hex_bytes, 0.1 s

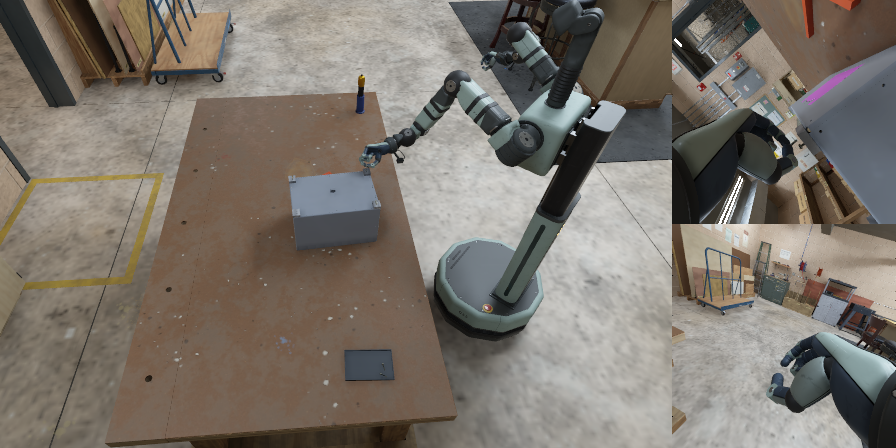R 710 1015 1930, -57 81 13, -5 -20 98, 5, tips 14 26 91, 15 52 92, 5 36 62, -8 34 55. L 112 1034 1211, -43 26 -87, 90 3 -43, 0, tips 15 -34 90, 16 -44 91, 6 -36 58, -9 -34 52. Base. Camera 1251, 0 75 67, 100 0 0

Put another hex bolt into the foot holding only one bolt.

800800800800800800F098008008008008008008008008008008008008028077F87FF821803FEC800800800800800800800800800800800800800800800
